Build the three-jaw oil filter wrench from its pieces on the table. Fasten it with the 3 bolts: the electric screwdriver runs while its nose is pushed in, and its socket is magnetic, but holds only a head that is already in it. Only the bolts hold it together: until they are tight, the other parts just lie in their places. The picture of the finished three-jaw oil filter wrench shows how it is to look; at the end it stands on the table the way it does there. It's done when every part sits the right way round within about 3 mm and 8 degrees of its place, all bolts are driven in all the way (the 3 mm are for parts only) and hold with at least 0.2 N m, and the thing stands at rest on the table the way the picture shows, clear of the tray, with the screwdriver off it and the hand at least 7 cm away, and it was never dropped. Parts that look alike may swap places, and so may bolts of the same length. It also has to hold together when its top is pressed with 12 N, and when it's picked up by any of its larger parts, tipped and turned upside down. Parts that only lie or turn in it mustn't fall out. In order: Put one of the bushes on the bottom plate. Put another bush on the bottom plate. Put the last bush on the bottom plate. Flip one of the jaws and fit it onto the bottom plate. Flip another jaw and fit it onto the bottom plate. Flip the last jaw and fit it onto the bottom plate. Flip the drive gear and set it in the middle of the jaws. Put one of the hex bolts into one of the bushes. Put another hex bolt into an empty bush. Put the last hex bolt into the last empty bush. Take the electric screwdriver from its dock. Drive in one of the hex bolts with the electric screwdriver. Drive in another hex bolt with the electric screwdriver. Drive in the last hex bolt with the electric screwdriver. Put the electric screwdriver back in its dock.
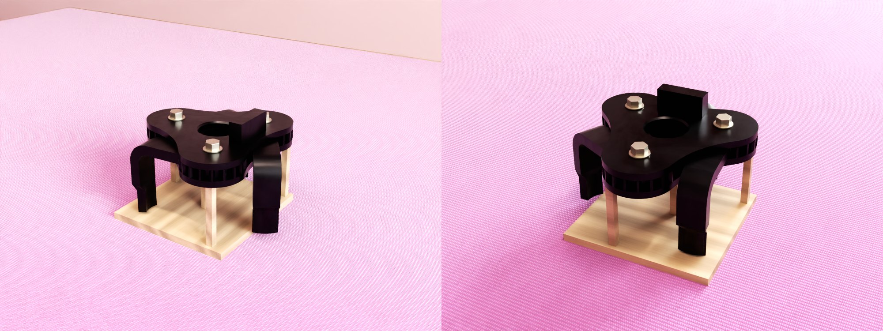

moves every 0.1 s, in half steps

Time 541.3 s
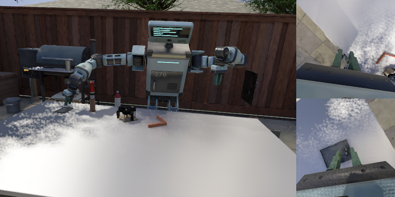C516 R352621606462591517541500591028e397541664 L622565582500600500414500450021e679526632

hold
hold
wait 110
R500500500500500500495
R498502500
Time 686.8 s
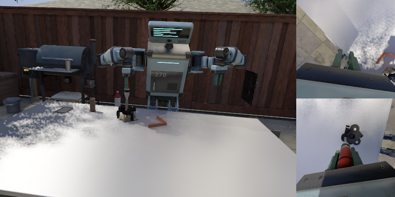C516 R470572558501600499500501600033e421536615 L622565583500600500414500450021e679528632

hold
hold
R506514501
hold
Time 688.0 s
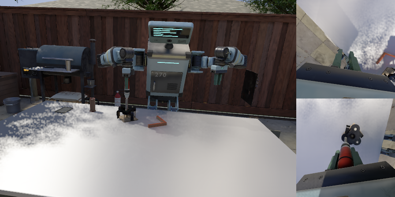C516 R470572558501600499500501600033e421536615 L622565583500600500414500450021e679528632

hold
hold
R504516500
hold
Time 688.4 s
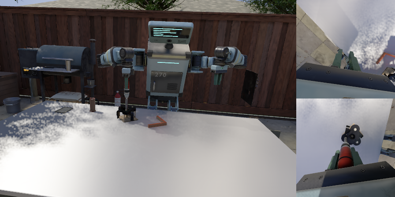C516 R470573558501600499500501600033e421536615 L622565583500600500414500450021e679528632

hold
hold
R504514500500500496500
hold
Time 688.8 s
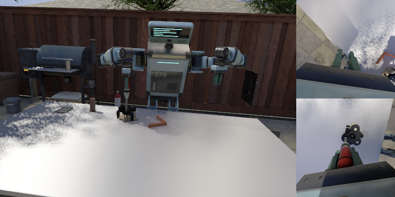C516 R470573558501600498500502600033e421536615 L622565583500600500414500450021e679528632

hold
hold
R506516497
hold
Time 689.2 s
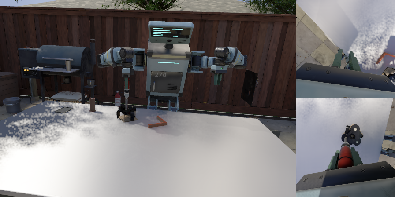C516 R470573558501600499500501600033e421536615 L622565583500600500414500450021e679528632

hold
hold
Re515578493
hold
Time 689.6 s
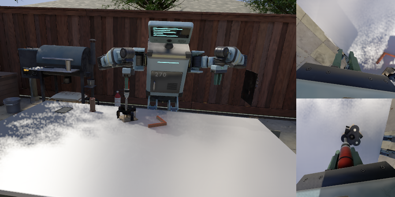C516 R470573559500600500499500600033e422540614 L622564583500600500414500450021e679528632

R498514496
R496508500e494502505
R498500502
R500490502e496484502
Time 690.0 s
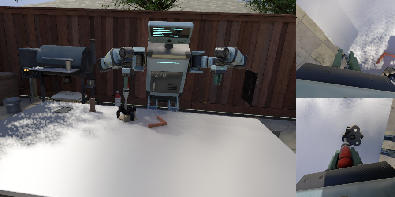C516 R469572558500600500500500600033e422543614 L622565583500600500414500450021e679528632

R504488500
R502488498e496480502
R500490500
hold
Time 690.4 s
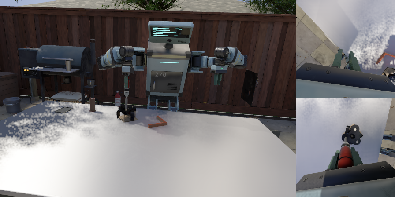C516 R469570558501600500500500600033e422540614 L622565582500600500414500450021e679527632

hold
R500498500
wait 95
R498500502e496494502
R498504502
hold
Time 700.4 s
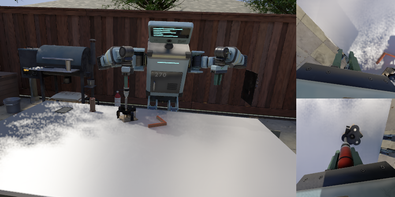C516 R469571558501600500500500600033e421539615 L622565582500600500414500450021e679528632

hold
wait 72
R500498500
R500504500
R500508500
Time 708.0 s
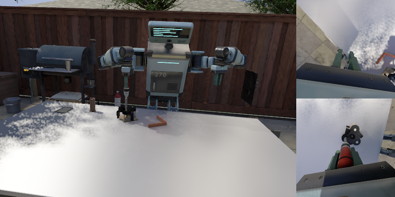C516 R469571558501600500500500600033e421540615 L622565582500600500414500450021e679528632

R500512500
R500514500
R500516500
R500514500
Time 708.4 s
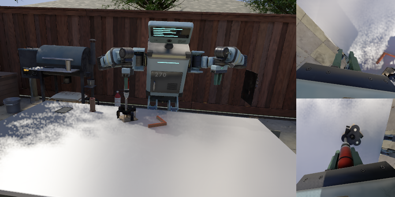C516 R469573559501600500500500600033e421540615 L622565583500600500414500450021e679528632

hold
R500512500
hold
R500514500
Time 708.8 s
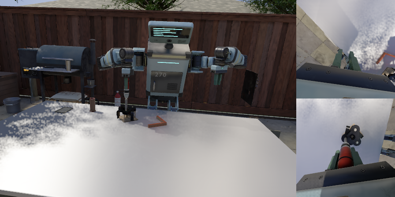C516 R469573558501600499500501600033e421541615 L622565583500600500414500450021e679528632

hold
hold
R500514498
hold
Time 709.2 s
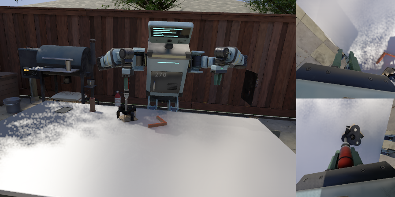C516 R469573558501600499500501600033e421541615 L622565583500600500414500450021e679528632

hold
R498508500
R500510500
R500512500
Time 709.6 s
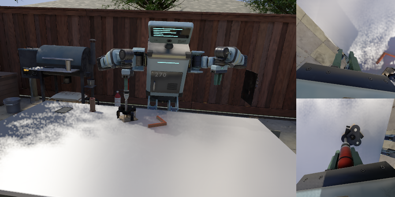C516 R469575558501600499500501600033e421541615 L622565583500600500414500450021e679528632

R500512500
hold
R500512500
R500514500
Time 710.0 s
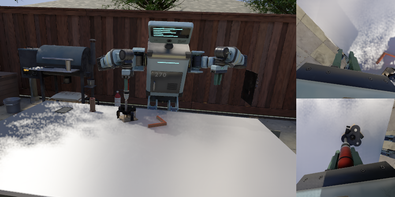C516 R469575558501600500499500600033e421541615 L622565582500600500414500450021e679528632

hold
hold
R500514500
hold
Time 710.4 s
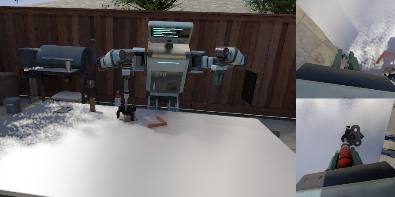C516 R469575558501600499500501600033e421541615 L622565583500600500414500450021e679528632

hold
hold
hold
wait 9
Re516558495
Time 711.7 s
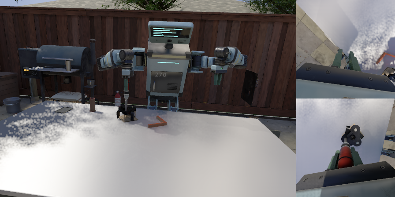C516 R469575558501600499500501600033e421541615 L622565583500600500414500450021e679528632

hold
hold
hold
hold
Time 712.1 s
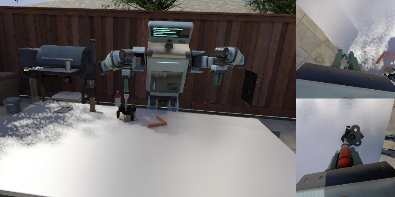C516 R469575558501600499500501600033e423548614 L622565583500600500414500450021e679528632

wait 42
R500510498
R498504498e496494502
R500488500e496478502
R500470502e496466500
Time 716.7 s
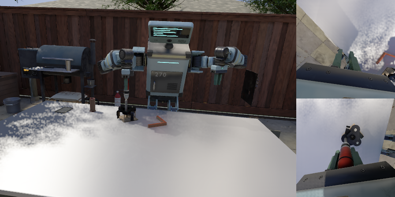C516 R469574558501600500500500600033e423546614 L622565582500600500414500450021e679527632

R509458515e492456501
R521452534e488450505
R531458549e487452511
R534474557e485454515
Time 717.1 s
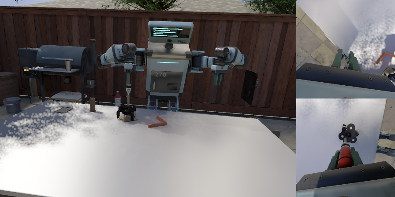C516 R473565565501600499500501600033e421536616 L622564582500600500414500450021e679527632

R529498551502502500500e487466515
R522516538e489480511
R514522523502500500500e493486509 Le500500500
R505524512
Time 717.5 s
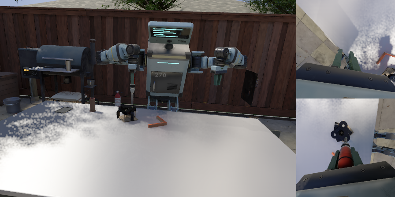C516 R478568573500600501501499600033e418531618 L622565583500600500414501450021e679528632

R502506500e498490504
hold
hold
hold
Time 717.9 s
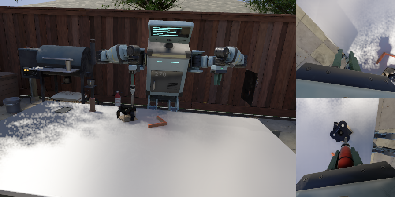C516 R478569573501600500500500600033e418530619 L622565582500600500414500450021e679527632

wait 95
R502500502
R502502502
R502504502
R502504502
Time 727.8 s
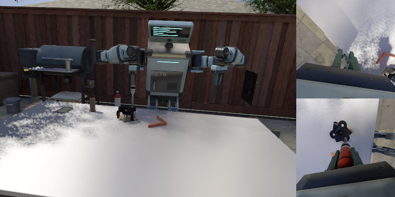C516 R479570574501600500500500600033e418531619 L622565582500600500414500450021e679527632

hold
hold
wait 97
R498498500
hold
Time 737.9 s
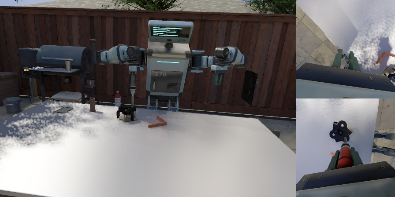C516 R479570574501600500500500600033e418531619 L622565582500600500414500450021e679527632

hold
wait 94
R500502500
R500506500
R500510500
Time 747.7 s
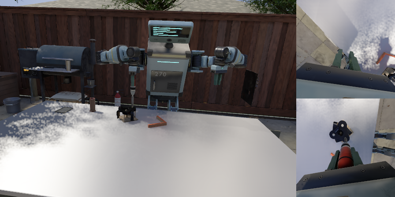C516 R479571574501600500500500600033e418531619 L622565582500600500414500450021e679527632

R500512500
R500516500
hold
hold
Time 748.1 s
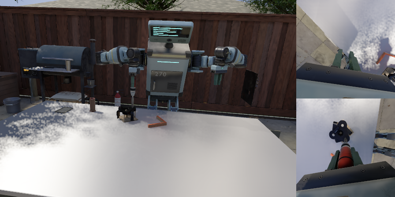C516 R479573574501600500500500600033e418532619 L622565582500600500414500450021e679527632

R500506500
R500508500
R500510500
R500510500
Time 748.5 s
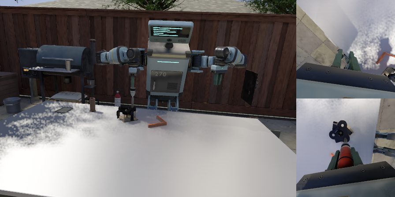C516 R479573574500600500500500600033e418532619 L622565583500600500414500450021e679527632

R500510500
R500510500
R500512500
hold
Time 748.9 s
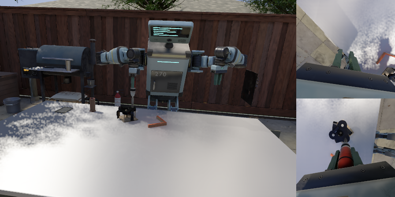C516 R479574574500600500500500600033e418533619 L622565583500600500414500450021e679527632

hold
R500510500
R500512500
hold
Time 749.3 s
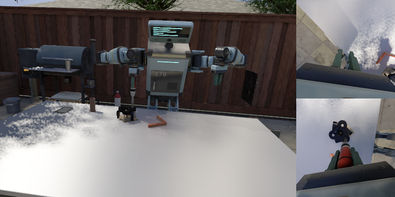C516 R479574574500600500500500600033e418533619 L622565583500600500414500450021e679527632

R500512500
hold
R500512500
hold
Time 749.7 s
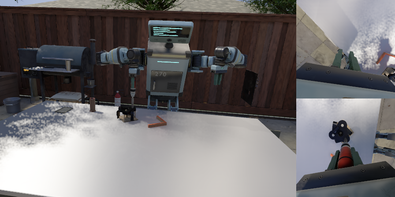C516 R479574574500600500500500600033e418533619 L622565583500600500414500450021e679527632

R500512500
hold
R500512500
hold
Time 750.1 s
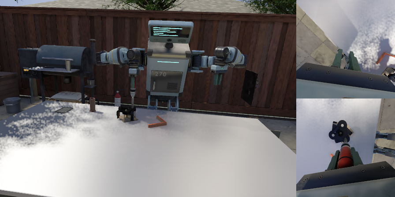C516 R479575574500600500500500600033e418533619 L622565583500600500414500450021e679527632

R500512500
hold
R500512500
R500514500
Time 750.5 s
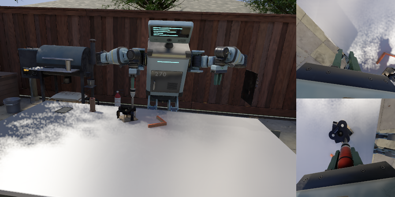C516 R479575574500600500500500600033e418533619 L622565583500600500414500450021e679527632

hold
hold
R500512500
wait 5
Re519608486
hold
hold
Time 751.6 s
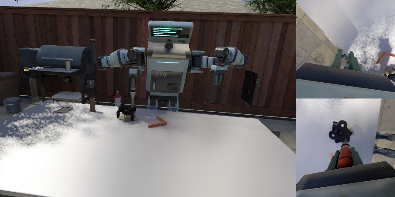C516 R479575574499600500500500600033e420544617 L622565583500600500414500450021e679527632

hold
hold
hold
hold
hold
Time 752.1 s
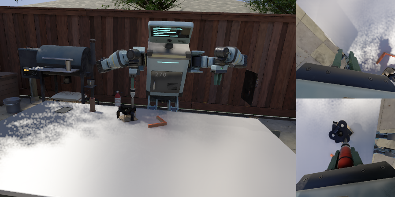C516 R479575574500600500501500600033e420546617 L622565583500600500414500450021e679527632

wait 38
R500506500
R500498500e498492502
R498484504
R495468511
